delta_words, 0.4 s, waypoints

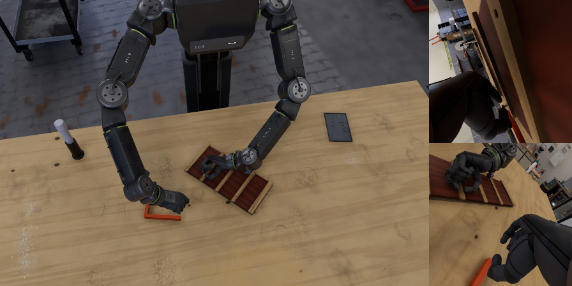R -124 1123 478, 0 100 0, 100 0 7, 12, tips 14 22 90, 14 56 92, 5 36 62, -8 34 55, -18 33 50. L -35 1170 623, -71 45 -54, 57 -8 -82, 4, tips 15 -27 90, 15 -51 92, 6 -36 62, -8 -34 55, -18 -32 50. Base. Camera 1200, 1 84 55, 100 -1 0

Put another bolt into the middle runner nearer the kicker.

R right 0t500500500i501501500m500500500l500500500 L right 12 up 15 away 6 tipaway 2 ccw 2 open 1t500500500i500500500m500500500r500500500l500500500 B500500500
